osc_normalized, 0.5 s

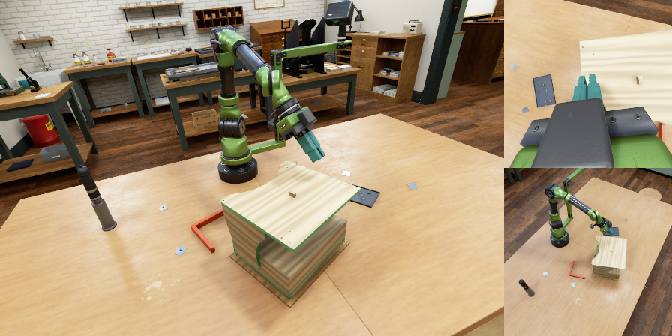R 441 102 1023, 55 30 -78, 47 -88 -1, 6. Camera 957 -238 1350, -83 26 -50, 35 93 -9

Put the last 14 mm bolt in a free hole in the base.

[0.332, -0.601, 0.044, 0.233, -0.306, 0.458, 1.00]
